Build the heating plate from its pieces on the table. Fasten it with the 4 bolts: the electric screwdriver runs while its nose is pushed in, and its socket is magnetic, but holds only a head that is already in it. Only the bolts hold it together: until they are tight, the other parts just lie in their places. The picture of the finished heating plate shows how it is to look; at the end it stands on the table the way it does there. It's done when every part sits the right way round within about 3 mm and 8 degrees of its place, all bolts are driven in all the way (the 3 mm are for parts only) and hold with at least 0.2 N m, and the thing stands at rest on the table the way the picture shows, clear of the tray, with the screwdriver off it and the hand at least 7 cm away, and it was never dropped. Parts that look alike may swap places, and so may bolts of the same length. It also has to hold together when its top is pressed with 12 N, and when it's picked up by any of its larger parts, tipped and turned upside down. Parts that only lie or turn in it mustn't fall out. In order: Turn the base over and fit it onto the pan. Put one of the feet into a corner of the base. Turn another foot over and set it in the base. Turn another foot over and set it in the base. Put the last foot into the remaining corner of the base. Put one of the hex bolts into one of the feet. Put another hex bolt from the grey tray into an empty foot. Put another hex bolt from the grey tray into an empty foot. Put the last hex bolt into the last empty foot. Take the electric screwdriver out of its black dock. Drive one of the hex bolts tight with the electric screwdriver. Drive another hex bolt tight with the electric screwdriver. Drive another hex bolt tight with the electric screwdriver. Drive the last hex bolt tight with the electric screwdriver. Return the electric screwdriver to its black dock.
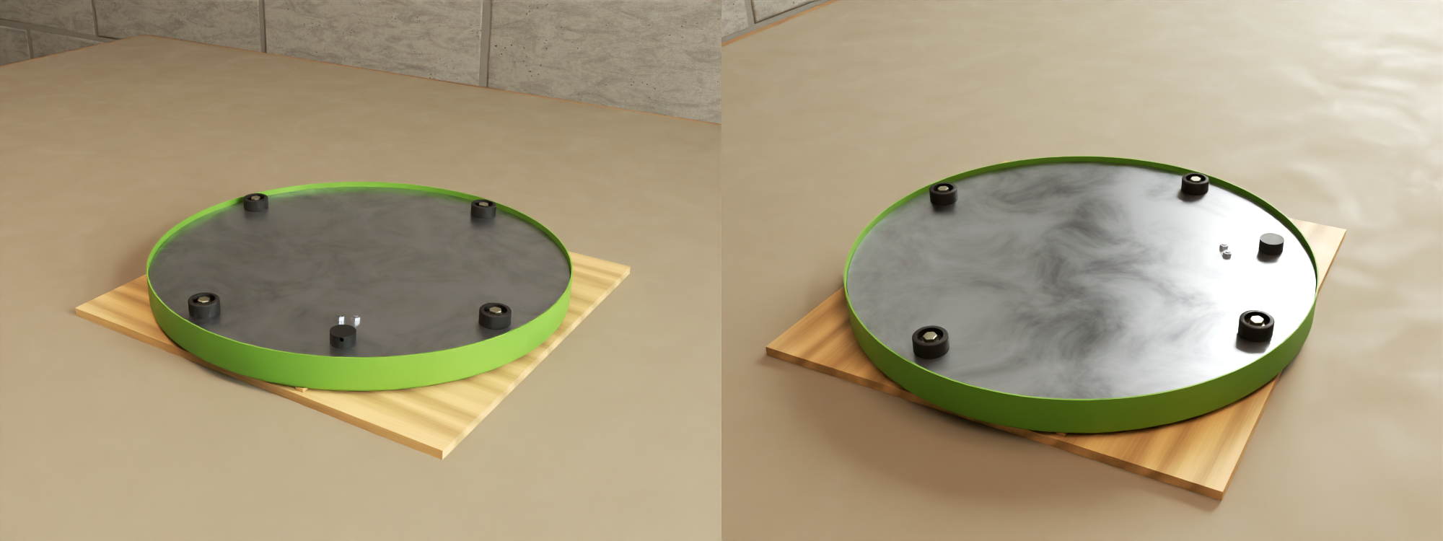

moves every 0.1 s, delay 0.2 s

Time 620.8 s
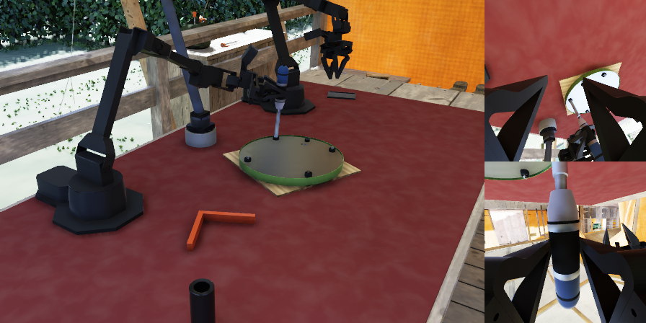C526 R533602577597524498501503600031 L575601619491594467533471410044

hold
hold
hold
hold
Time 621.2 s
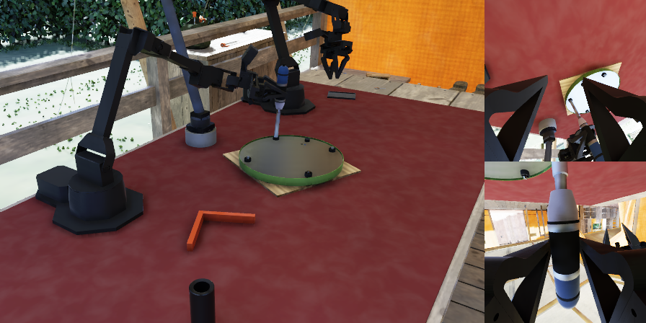C526 R533602577597524498501503600031 L575601619491594467533471410044

hold
hold
hold
hold
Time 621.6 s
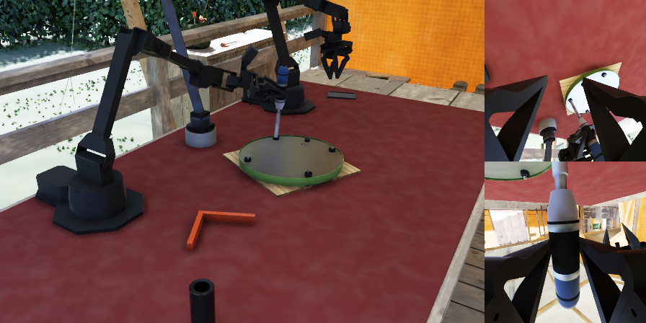C526 R533603577597524498501503600031 L575601619491594467533471410044

hold
hold
hold
hold
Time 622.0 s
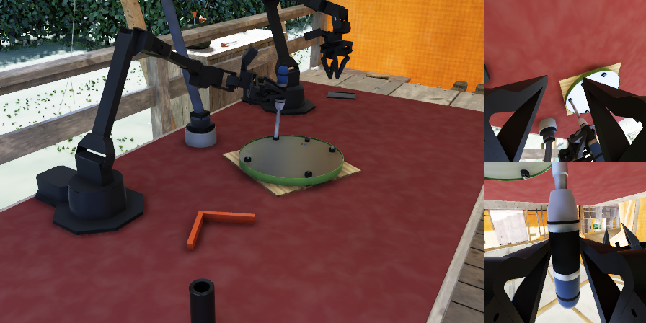C526 R533603577597524498501503600031 L575601619491594467533471410044

hold
hold
hold
hold
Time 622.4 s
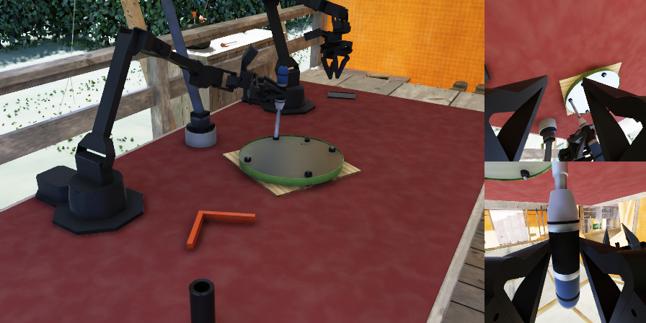C526 R533603577597524498501503600031 L575601619491594467533471410044

R499504498
R498505498499500500500
R497505498499500499500
R495505498
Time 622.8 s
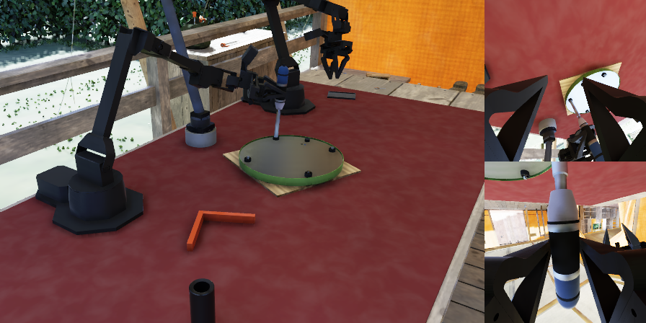C526 R533603577597524498501503600031 L575601619491594467533471410044

R495505498499500498500
R494505498
R494505499499500498500
R494506499
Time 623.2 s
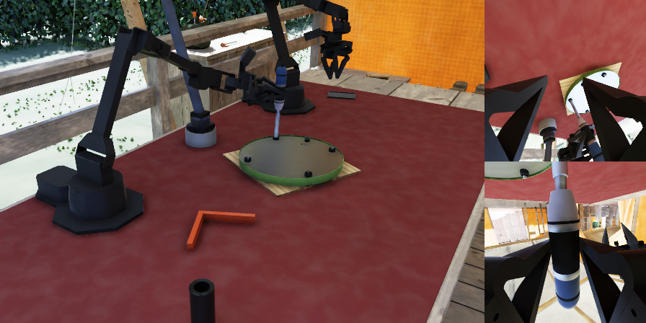C526 R532603577598521499501503600031 L575601619491594467533471410044

R494506499499501499500
hold
R495507500
hold
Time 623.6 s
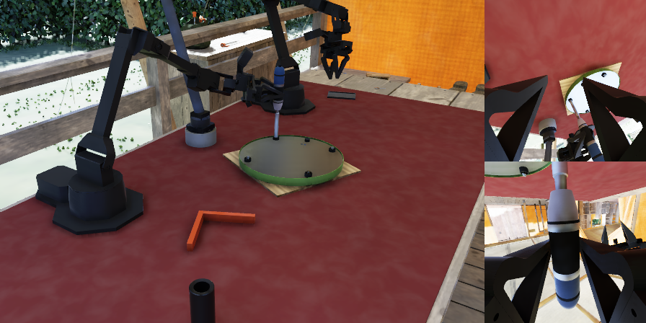C526 R531603577598518498501503600031 L575601619491594467533471410044

R497508499
hold
hold
hold
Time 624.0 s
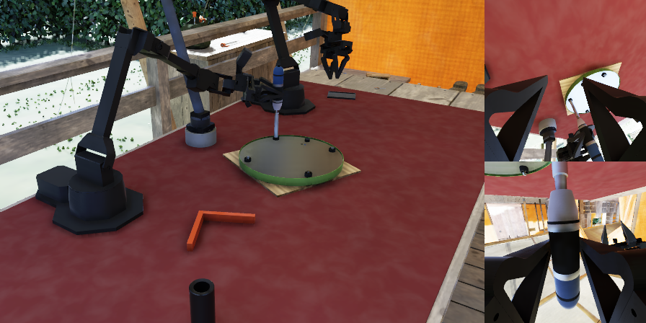C526 R531603577598518498501503600031 L575601619491594466533471410044

R498509500
hold
hold
hold
R498509500
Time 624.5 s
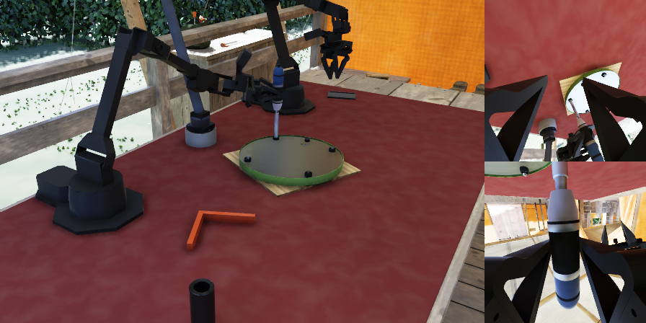C526 R531603577598518498502503600031 L575601619491594466533471410044

hold
hold
R498509500
hold
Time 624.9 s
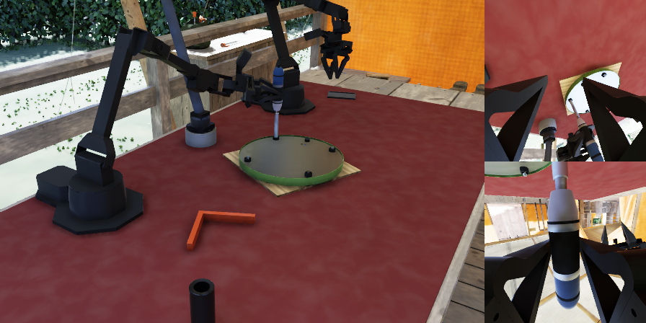C526 R531603577598517498502504600031 L575601619491594466533471410044

R498510500
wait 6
R499510500
hold
hold
hold
hold
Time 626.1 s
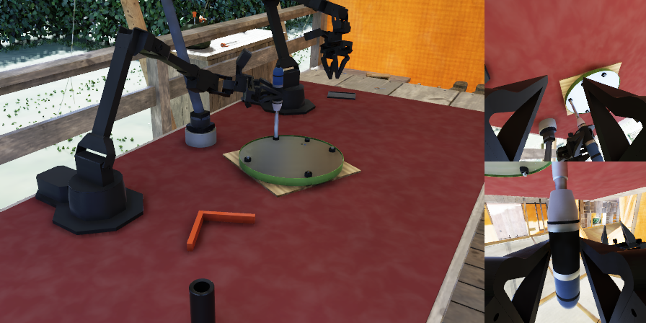C526 R531603577598517498502504600031 L575601619491594466533471410044

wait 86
R499509500
R499507500
R499501500501500501500
R499492501502500500500
R499482502503500498500
R499473502504500497500
R500466502505500496500
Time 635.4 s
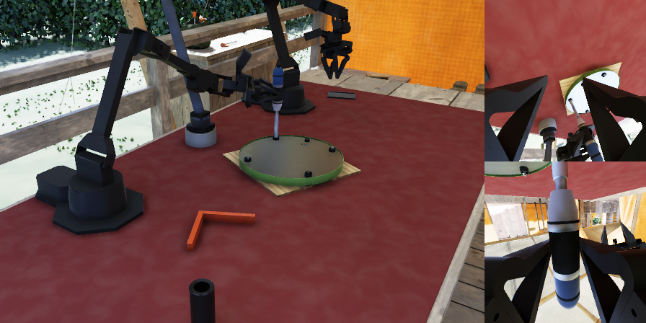C526 R531603577599517498501504600031 L575601619491594466533471410044

R500459503
R499453501
R495448496504499496500
R489444487504500496500
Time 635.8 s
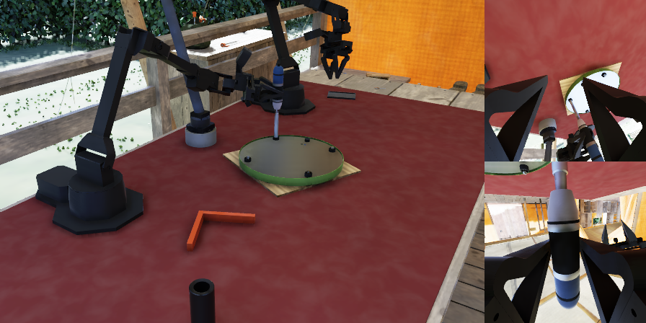C526 R531602577598518497502504600031 L575601619491594466533471410044

R483447474505502497500
R477457462505504498500
R471464450505506499500
R467467442506507499500
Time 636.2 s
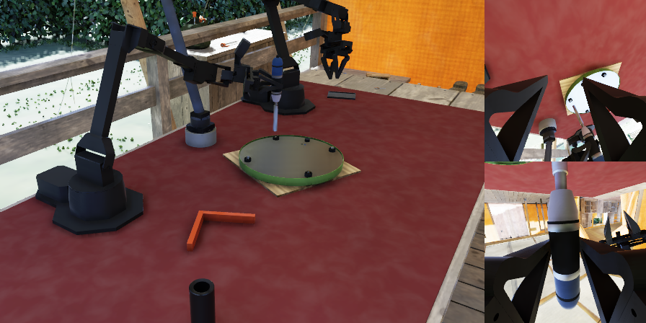C526 R528594573598519497503503600031 L575601619491594466533471410044

R465470437506508499500
R465473435505509499500
R468477437505509500500
R473483442504508499500
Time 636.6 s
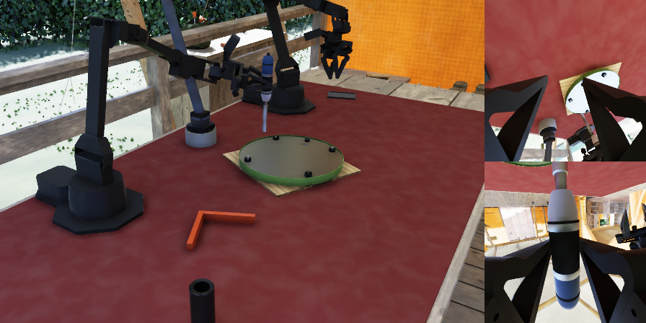C526 R519590556597522490510501599031 L575601619491594466533471410044

R480489452
R488496464502504497500
R495502478501502497500
R500505488500501497500
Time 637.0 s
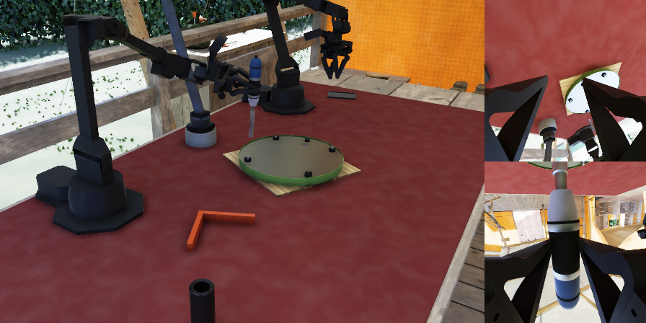C526 R510590540596524483518499598031 L575601619491594466533471410044

R501501494
R502498497
R502496498
hold
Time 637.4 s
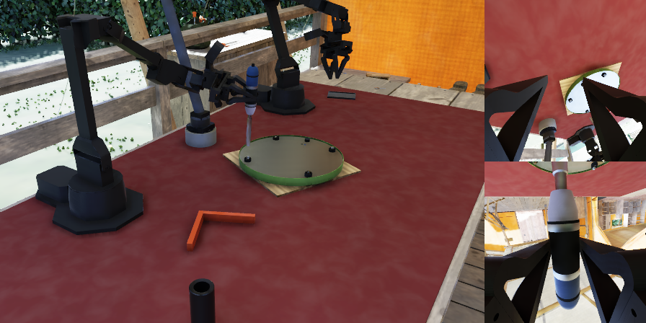C526 R509593536595524482519500598031 L575601619491594466533471410044

hold
hold
hold
hold
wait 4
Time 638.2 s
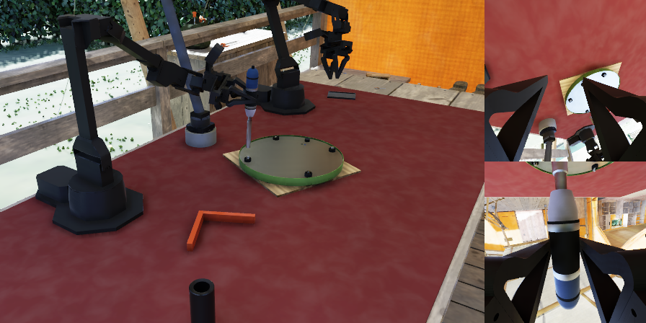C526 R509594536595524482519500598031 L575601619491594466533471410044

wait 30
R503492499
R503494499
R502497498
R502500497
R502503497
R502504497
R502503497
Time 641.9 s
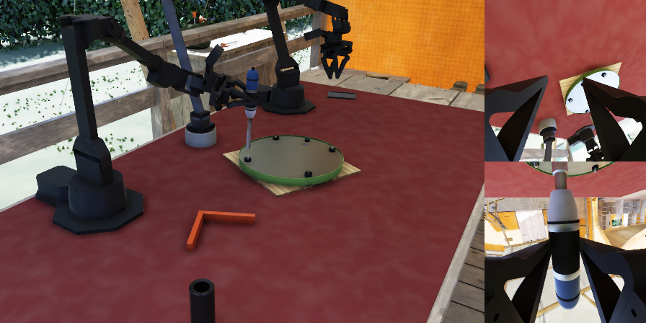C526 R509596535595524482519499598031 L575601619491594466533471410044

R502502497
R502500497
R502499498
R502498498
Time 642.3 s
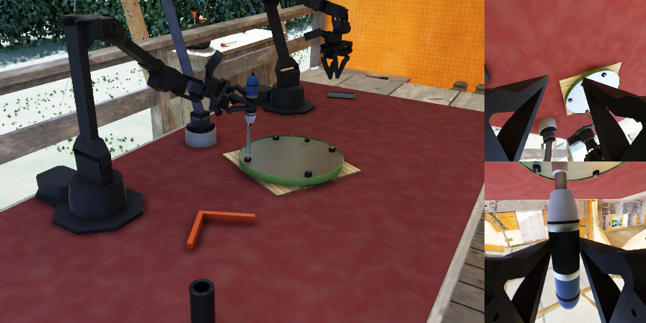C526 R509599535595524482519500598031 L575601619491594466533471410044

R502498499500500499500
R502498499
R501499499
R501501498500500500500
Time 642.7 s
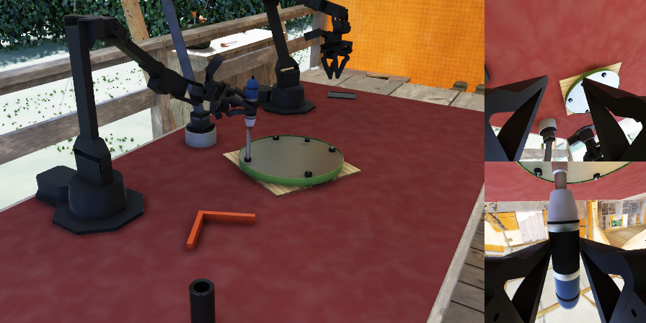C526 R509600534595524482519500598031 L575601619491594466533471410044

R501503498
R500505497499500501500
R500507497
R500508496499501502500
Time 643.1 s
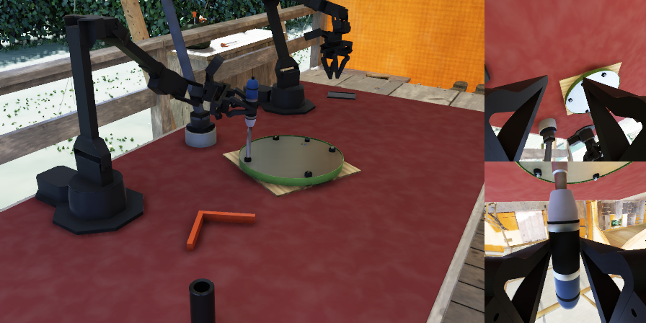C526 R509601534596523482518500598031 L575601619491594466533471410044

R500508496
hold
hold
R499507498499500502500
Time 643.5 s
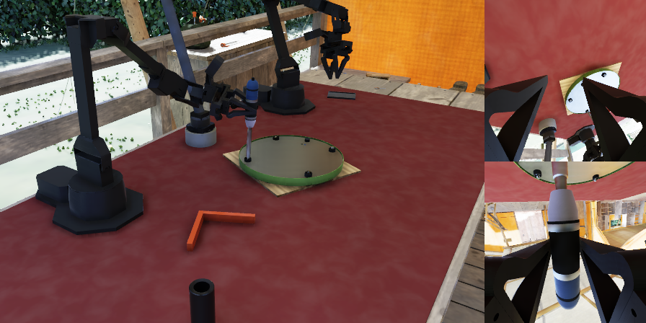C526 R509601534596523482518500598031 L575601619491594466533471410044

hold
hold
hold
hold
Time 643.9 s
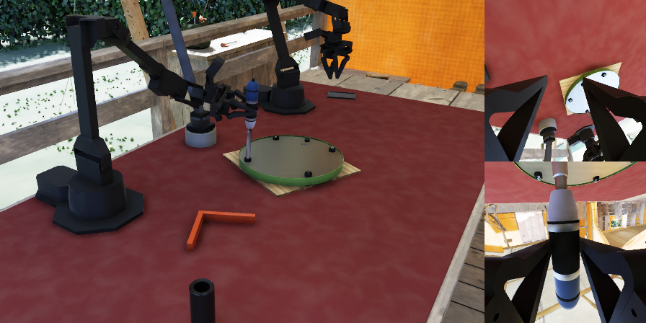C526 R509602534595524482518500598031 L575601619491594466533471410044

hold
hold
hold
hold
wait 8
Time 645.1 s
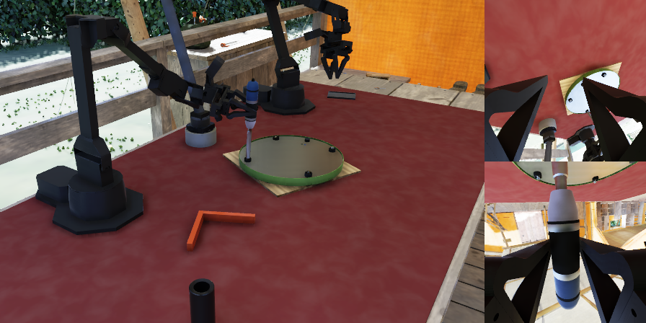C526 R509602535596524483518500598031 L575601619491594466533471410044

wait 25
R499505496
R498505497498501501500
R497505498498501500500
R496505499497501500500
R495506500497501499500
R495506501496501499500
R494506501
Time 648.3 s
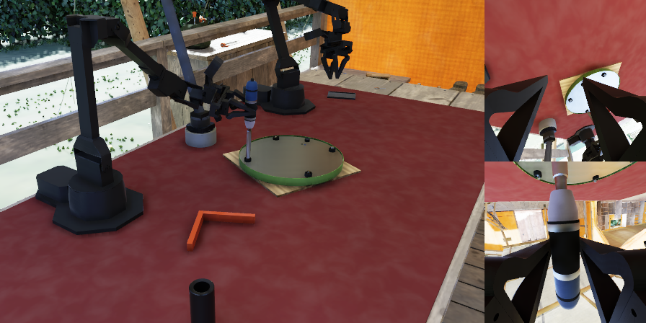C526 R509602535596522482518501598031 L575601619491594466533471410044

R495506501496500500500
R495507501497500500500
R495507501
hold
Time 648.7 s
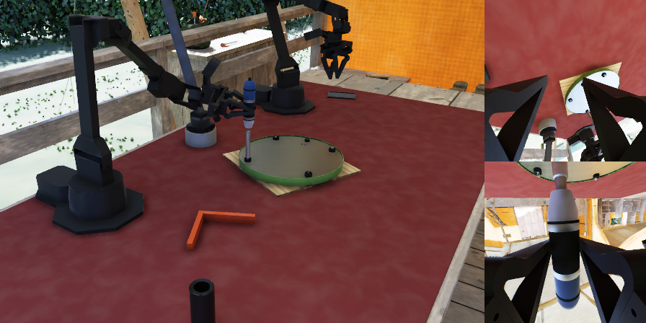C526 R508602536596519481519503598031 L575601619491594466533471410044

R496508500498500502500
hold
R497508500
hold
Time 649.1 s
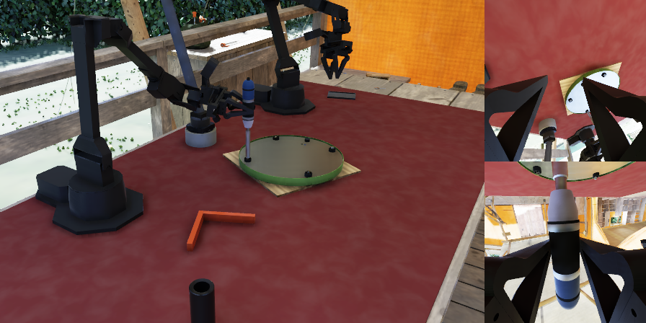C526 R507602536596518481519504598031 L575601619491594466533471410044

hold
R498508499
hold
hold
R498509499
hold
R498509500
hold
hold
R499510499
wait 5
R499511500
hold
hold
hold
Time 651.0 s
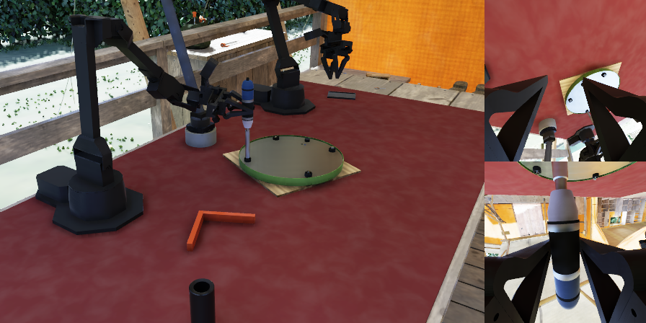C526 R507602536597517481519505598031 L575601619491594466533471410044

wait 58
R499512499
hold
R499513499
hold
hold
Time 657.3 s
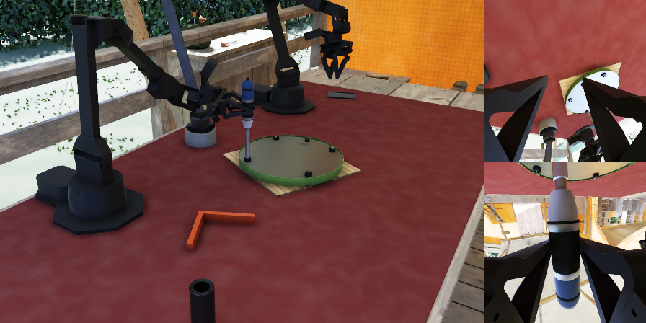C526 R507602537597517481519505598031 L575601619491594466533471410044

R498514498
hold
hold
R498515498
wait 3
R498516498
hold
hold
R498517498
hold
R497518499
hold
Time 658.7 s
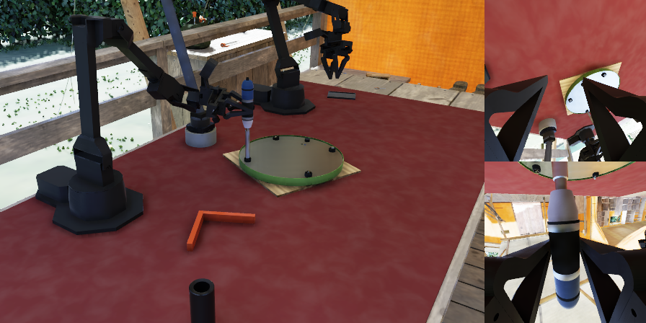C526 R507602537597516481519505598031 L575601619491594466533471410044

R497518498500501505500
hold
R497519499
hold
hold
R497520498
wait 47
R497520499
hold
hold
hold
hold
hold
hold
hold
R497521498
hold
hold
hold
R497522498
hold
hold
R497523497
hold
hold
R498524497
hold
hold
R497525496
hold
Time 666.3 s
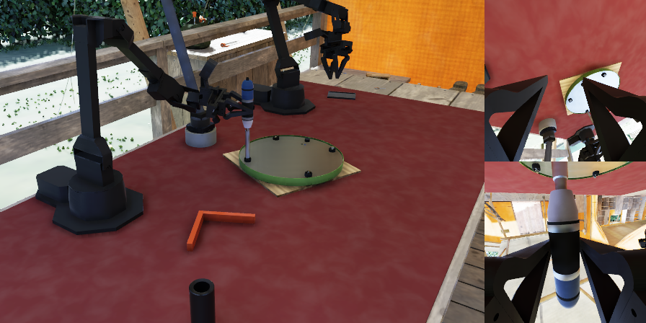C526 R507602536597515481519504598031 L575601619491594466533471410044

hold
R497526496
hold
hold
hold
R497527496
hold
hold
R497528496
hold
hold
R497528496
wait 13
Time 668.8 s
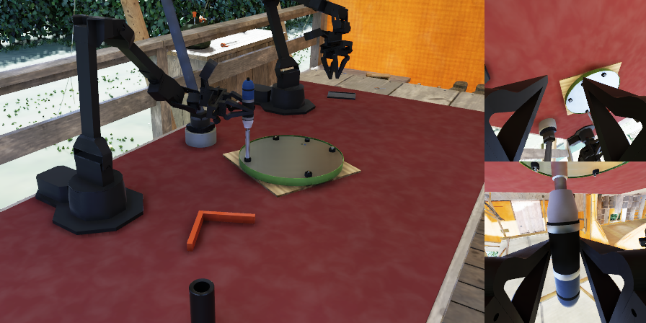C526 R507602536597514481518504598031 L575601619491594466533471410044

hold
hold
hold
hold
hold
hold
hold
hold
hold
hold
hold
hold
hold
hold
hold
hold
hold
hold
R497528496499501508500
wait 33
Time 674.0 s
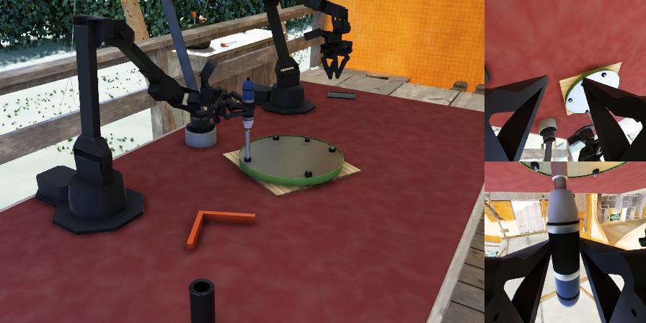C526 R507602536597514481518504598031 L575601619491594466533471410044

hold
hold
hold
hold
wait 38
